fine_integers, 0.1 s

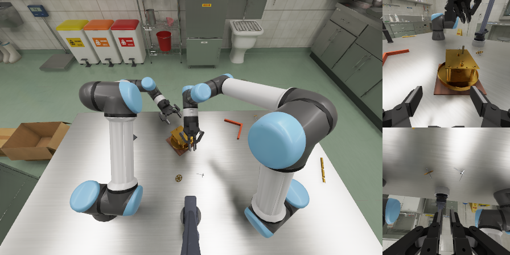R 291 -12 191, -78 -3 -62, 10 -99 -7, 14. L 557 101 83, -73 -60 -34, -63 77 0, 85. Camera -86 -1 856, 60 -1 -80, -2 -100 0
29065,-1155,19112,-27991,-1901,13603,1400,55682,10061,8349,6541,-18313,4578,8531

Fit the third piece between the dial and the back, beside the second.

27450,2368,16693,-28982,-5409,13173,1399,55654,10072,8375,6525,-18329,4585,8540
